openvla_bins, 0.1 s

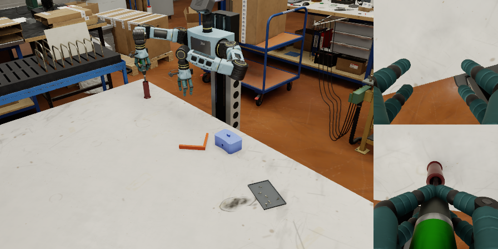R -277 -353 2058, 5 84 54, -75 -32 58, 0, tips 19 -6 126, 19 6 127, -19 14 130, -19 -16 130. L -7 -191 1827, 6 86 51, -32 -47 82, 60, tips 18 38 131, 19 -38 131, -19 -38 131, -19 38 131. Base. Camera 929, -6 -86 -51

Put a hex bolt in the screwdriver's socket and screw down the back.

128 118 122 128 128 128 0 128 128 128 128 128 128 128 128 128 128 128 128 128 128 128 128 128 128 137 128 128 128 128 128 128 128 128 128 128 128 128 128 128 128
